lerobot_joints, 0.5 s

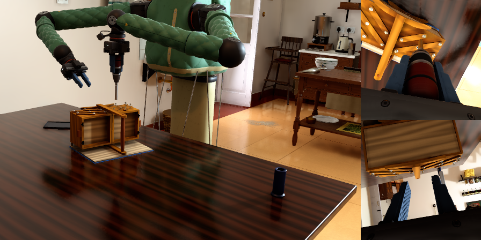R joints 79 53 -99 117 -71 27 140, 673 -46 238, 8 83 -56, -99 10 0, 33. L joints 74 44 -72 122 83 -101 166, 640 124 326, 1 0 -100, -100 0 -1, 35. Torso joints 757. Camera 1955 1449 631, -78 -57 -27, -60 80 5
{"right_j1.pos": 79.2, "right_j2.pos": 52.6, "right_j3.pos": -98.7, "right_j4.pos": 117.4, "right_j5.pos": -71.2, "right_j6.pos": 26.8, "right_j7.pos": 139.6, "right_grip.pos": 30, "left_j1.pos": 74.2, "left_j2.pos": 43.9, "left_j3.pos": -72.3, "left_j4.pos": 122.1, "left_j5.pos": 83.1, "left_j6.pos": -101.1, "left_j7.pos": 165.7, "left_grip.pos": 32, "t1.pos": 756.8}

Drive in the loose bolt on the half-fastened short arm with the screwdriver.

{"right_j1.pos": 79.1, "right_j2.pos": 52.6, "right_j3.pos": -98.6, "right_j4.pos": 117.4, "right_j5.pos": -71.2, "right_j6.pos": 26.8, "right_j7.pos": 139.5, "right_grip.pos": 30, "left_j1.pos": 74.0, "left_j2.pos": 43.8, "left_j3.pos": -72.2, "left_j4.pos": 123.1, "left_j5.pos": 83.4, "left_j6.pos": -101.3, "left_j7.pos": 166.8, "left_grip.pos": 23, "t1.pos": 756.9}
